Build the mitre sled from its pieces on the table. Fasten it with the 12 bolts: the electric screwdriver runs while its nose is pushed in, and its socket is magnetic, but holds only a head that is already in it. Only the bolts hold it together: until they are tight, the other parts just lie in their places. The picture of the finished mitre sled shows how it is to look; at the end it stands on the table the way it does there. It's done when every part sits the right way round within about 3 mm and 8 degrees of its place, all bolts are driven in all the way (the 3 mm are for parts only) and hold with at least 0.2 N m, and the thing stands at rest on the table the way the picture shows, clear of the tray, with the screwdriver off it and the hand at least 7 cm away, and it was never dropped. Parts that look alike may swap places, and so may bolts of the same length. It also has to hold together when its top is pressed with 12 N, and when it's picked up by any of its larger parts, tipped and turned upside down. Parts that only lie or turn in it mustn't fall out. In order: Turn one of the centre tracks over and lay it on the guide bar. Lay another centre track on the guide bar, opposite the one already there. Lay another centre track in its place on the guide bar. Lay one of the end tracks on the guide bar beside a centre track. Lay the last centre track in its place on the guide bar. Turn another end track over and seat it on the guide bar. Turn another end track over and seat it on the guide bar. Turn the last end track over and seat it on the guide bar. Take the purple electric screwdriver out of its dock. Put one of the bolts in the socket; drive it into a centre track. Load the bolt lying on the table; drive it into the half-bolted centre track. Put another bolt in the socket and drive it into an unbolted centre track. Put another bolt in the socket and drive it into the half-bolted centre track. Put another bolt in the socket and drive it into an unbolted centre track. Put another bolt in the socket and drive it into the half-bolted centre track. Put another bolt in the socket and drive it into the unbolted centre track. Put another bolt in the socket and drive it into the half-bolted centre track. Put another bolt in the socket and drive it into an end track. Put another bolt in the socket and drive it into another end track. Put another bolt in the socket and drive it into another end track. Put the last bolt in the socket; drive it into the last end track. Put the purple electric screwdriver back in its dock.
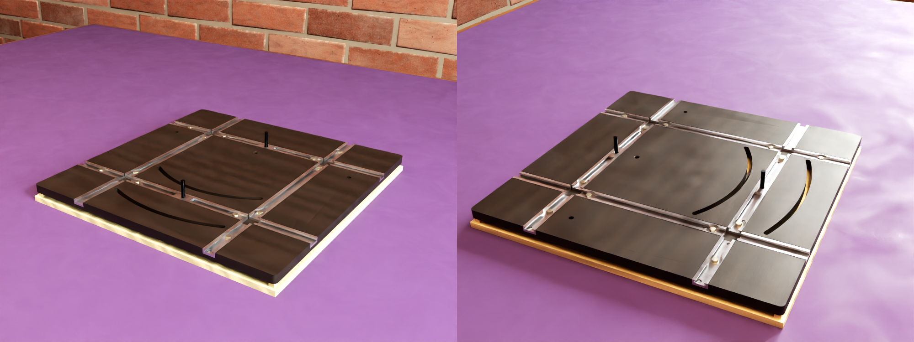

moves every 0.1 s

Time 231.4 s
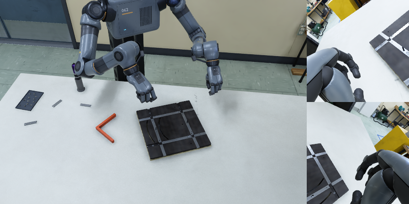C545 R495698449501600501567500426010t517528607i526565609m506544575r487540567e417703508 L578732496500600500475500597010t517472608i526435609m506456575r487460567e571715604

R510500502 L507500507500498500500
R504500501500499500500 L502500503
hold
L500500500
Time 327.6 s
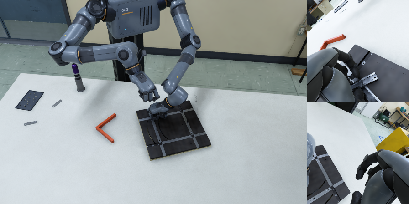C545 R496698450501600501568500426012t517526608i526566609m506544575r487540566e397673499 L507763476501600500600499492012t517474607i526434608m506456575r487460567e554698554

L500500500
Li500499501
hold
hold
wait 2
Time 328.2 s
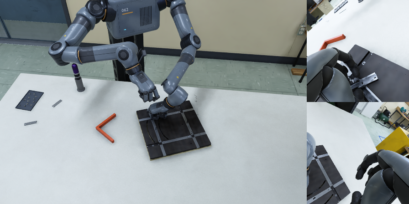C545 R496698450501600501568500426012t517526608i526566609m506544575r487540566e397673499 L507763476501600501600499492012t517473608i526434609m506456575r487460567e554698554

Lt500497500i500503500
Lt500495500i499505500
L500501500
Li499505500
Li500505500
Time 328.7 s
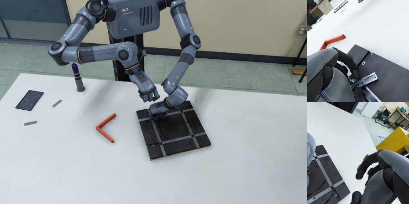C545 R496698450501600501568500426012t517526608i526566609m506544575r487540566e397673499 L507763476501600501600499492005t517469608i525439609m506456575r487460567e554698554

Lt500499500i500505500
Lt500498500i500505500
Lt500497500i500505500
Lt500501500i500500501
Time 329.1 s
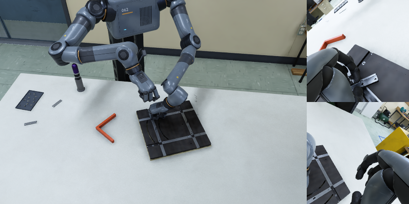C545 R496698450501600501568500426012t517526608i526566609m506544575r487540566e397673499 L507763476501600501600499492001t517468608i525445609m506456575r487460567e554698554

Lt500498499i500501499m500500499r500500499
Li500501499m500500498r500500497
Lm500500497
Lm500500497
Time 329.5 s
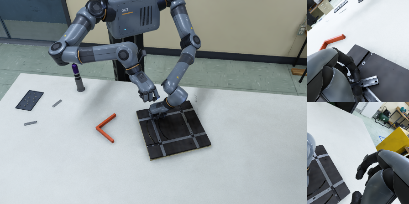C545 R496698450501600501568500426012t517526608i526566609m506544575r487540566e397673499 L507763476501600501600499492000t517466607i525446608m506456573r487460564e554698554

Lr500500498
hold
hold
hold
